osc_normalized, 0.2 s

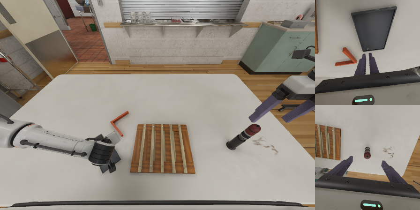R 369 -414 275, 0 0 -100, 0 -100 0, 114. L 388 285 46, 49 42 -76, -66 75 -1, 12. Base. Head 0 48. Camera 149 0 592, 67 0 -74, 0 -100 0

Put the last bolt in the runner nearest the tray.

[0.000, 0.000, 0.000, 0.000, 0.000, 0.000, -0.78, -0.021, -0.003, -0.011, 0.107, -0.132, -0.229, 0.81, 0.000, 0.000, 0.000, 0.000, 0.000]
